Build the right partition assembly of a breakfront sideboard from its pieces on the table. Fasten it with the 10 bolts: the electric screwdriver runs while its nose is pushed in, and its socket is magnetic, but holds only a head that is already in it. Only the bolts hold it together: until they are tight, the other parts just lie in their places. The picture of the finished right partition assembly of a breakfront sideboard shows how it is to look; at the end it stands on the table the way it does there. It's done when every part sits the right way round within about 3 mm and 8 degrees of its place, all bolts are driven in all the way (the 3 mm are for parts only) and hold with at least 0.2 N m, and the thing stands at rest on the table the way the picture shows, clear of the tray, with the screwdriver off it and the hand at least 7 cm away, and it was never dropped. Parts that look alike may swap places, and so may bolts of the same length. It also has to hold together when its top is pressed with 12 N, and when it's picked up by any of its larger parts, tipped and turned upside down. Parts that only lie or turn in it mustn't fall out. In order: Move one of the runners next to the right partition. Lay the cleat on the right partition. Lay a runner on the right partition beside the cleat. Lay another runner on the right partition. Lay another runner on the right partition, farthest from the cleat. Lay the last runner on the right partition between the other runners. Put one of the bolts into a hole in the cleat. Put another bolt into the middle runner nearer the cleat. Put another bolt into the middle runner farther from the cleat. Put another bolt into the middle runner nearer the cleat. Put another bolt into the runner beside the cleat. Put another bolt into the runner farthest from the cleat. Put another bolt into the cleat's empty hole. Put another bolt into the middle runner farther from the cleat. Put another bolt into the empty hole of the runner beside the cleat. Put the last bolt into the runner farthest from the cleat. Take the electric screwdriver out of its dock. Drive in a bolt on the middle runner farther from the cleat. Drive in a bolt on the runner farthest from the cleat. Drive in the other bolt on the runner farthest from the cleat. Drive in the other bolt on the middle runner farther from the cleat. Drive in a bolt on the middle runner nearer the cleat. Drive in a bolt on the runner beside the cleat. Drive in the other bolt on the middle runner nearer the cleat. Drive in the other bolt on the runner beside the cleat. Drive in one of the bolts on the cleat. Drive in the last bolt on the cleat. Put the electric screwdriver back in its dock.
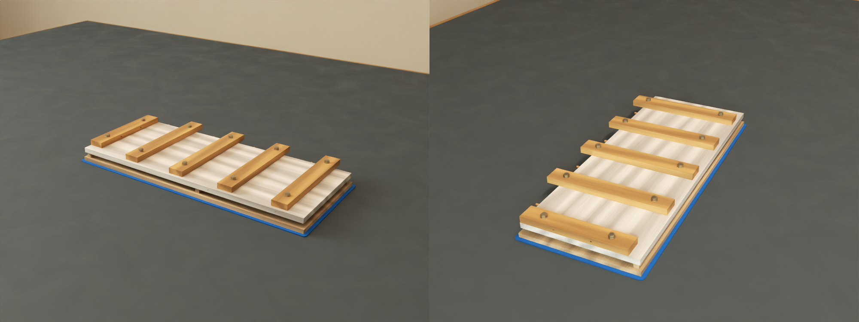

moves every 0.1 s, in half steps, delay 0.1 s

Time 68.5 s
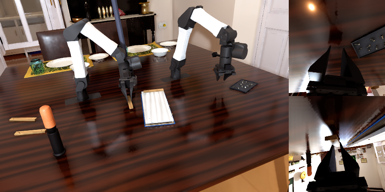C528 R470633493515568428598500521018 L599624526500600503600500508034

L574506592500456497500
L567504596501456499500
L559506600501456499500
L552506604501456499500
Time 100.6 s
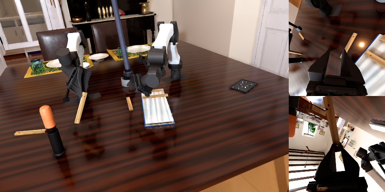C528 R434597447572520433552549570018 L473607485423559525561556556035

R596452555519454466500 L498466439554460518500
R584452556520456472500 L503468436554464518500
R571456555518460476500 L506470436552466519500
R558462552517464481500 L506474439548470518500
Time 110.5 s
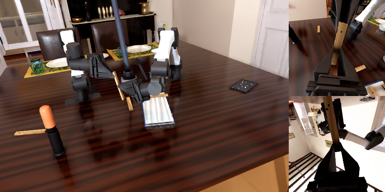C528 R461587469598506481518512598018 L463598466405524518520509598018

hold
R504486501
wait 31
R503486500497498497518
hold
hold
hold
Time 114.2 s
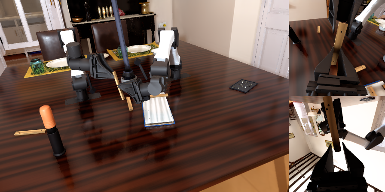C528 R461587469598506481518512598036 L463598466405524518520509598018

hold
R493492502499498499500 L504492498497500500500
R478500504500500500500 L515504492500498497500
R459498507 L522502490496496489500
R444490506497502500500 L529492488492494479500
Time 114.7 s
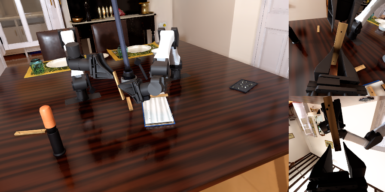C528 R458587469598506481518512598036 L464598466405525517520508598018

R438502483499512507500 L533496489492490466500
R441518446501526517500 L532502494494486455500
R442528417499536526500 L537508498494484447500
R443532407498540533500 L544512499494484444500
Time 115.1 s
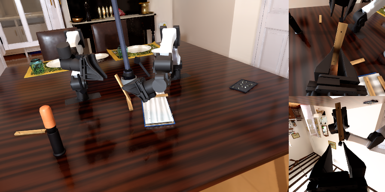C528 R447590462594513469529513595036 L469601465413549511515505599018

R438548408501540541500 L555518501495482442500
R429560414504536546500 L565526502496482441500
R420566424507532552500 L574534504500482439500
R414566435509526556500 L581544505506482439500
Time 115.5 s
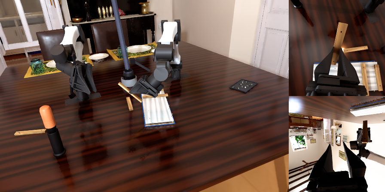C528 R435600445576538448547524585036 L479608464438579501506504600018

R407566448512520562500 L586556509509482439500
R403564462517516563500 L590564510512484441500
R399562475519510563500 L589560511511486445500
R398556485522504562500 L583550512508490451500
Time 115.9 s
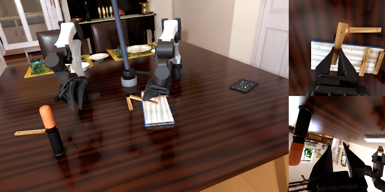C528 R417613436548568445545535582036 L495620466474597502497497600018

R402548493525498562500 L570546511509492460500
R402540499528492562500 L556546509507492468500
R404532506532488558500 L539548508506494478500
R409526510536486556500 L524546506
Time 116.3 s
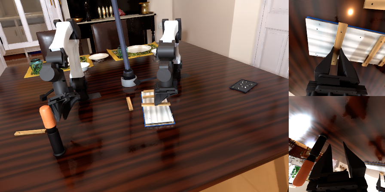C528 R398623436515590459528536589036 L506627467498600503491497600018

R414520512537482552500 L513534501502498494500
R420516512537480549500
R427510510537480543500
R440506508535482536500 L507516501
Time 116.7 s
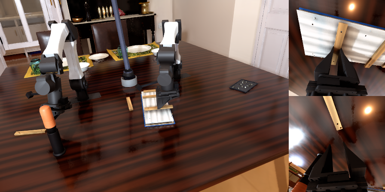C528 R383627438486598482506519598036 L508630467500600503491497600018

R450512509530484529500
R460526510525486522500
R471532506516490515500
R483532504509494508500
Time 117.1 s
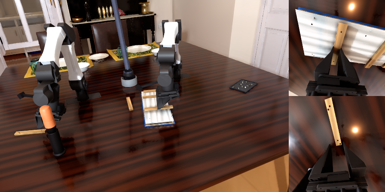C528 R374630440470595498494500600036 L508631467500600504491497600018

R492528506
hold
hold
hold
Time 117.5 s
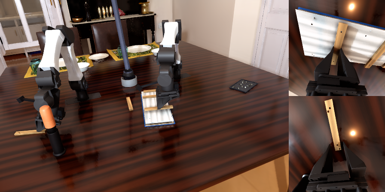C528 R373633440469595499493499600036 L508631467500600504491496600018

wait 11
R497512503503500500500 L503512497
R500516500 L500512497501500499500
R501518501 L502512494
R500518503 L502512494
